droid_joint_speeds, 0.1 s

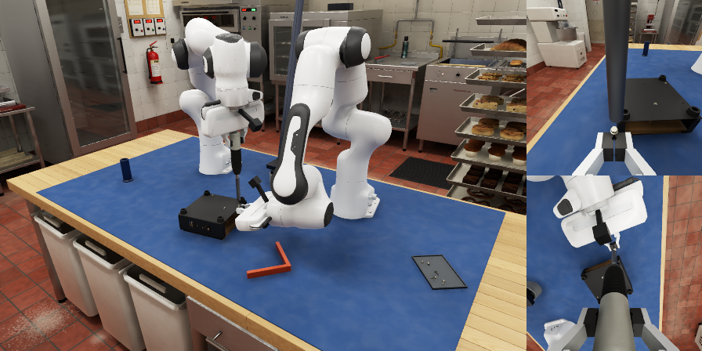R joints 36 29 21 75 -10 79 -23, 491 188 370, -1 -1 -100, 98 -18 0, 30. L joints 9 19 -12 144 95 82 18, 490 200 150, 17 -97 -17, -98 -18 0, 2. Camera 1257 891 717, -72 -57 -40, -61 79 -3

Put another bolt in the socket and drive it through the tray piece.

[-0.01, 0.02, -0.01, 0.09, -0.01, -0.10, 0.00, 1.00, 0.00, 0.00, 0.00, 0.00, 0.00, 0.00, 0.00, 1.00]
